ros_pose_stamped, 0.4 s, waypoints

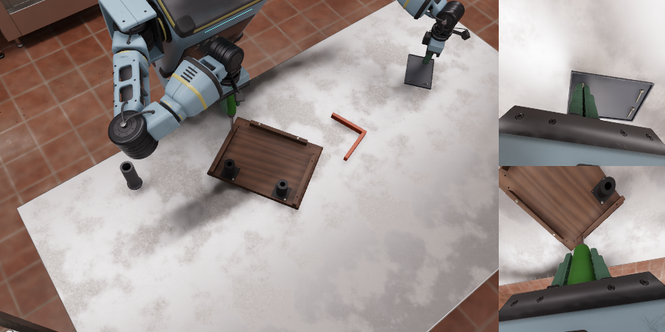R 336 -111 943, 3 2 -100, -1 -100 -2, 33. L 481 668 776, 0 0 -100, 55 -83 1, 2. Base. Camera 986 -524 1961, -39 29 -88, 59 81 1
right_pose: {position: {x: 0.3355, y: -0.1112, z: 0.9432}, orientation: {x: -1.000, y: 0.004, z: -0.013, w: 0.009}}
right_gripper: {position: 0.0332}
left_pose: {position: {x: 0.4810, y: 0.6677, z: 0.7762}, orientation: {x: 0.958, y: 0.288, z: 0.002, w: 0.002}}
left_gripper: {position: 0.0016}
base: {forward: 0.0000, left: 0.0000, turn_left: 0.000}

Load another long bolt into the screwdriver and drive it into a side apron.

right_pose: {position: {x: 0.3369, y: -0.1119, z: 0.9393}, orientation: {x: -1.000, y: 0.005, z: -0.005, w: -0.003}}
right_gripper: {position: 0.0000}
left_pose: {position: {x: 0.4818, y: 0.6678, z: 0.7756}, orientation: {x: 0.958, y: 0.287, z: 0.001, w: 0.003}}
left_gripper: {position: 0.0003}
base: {forward: 0.0001, left: -0.0002, turn_left: 0.000}
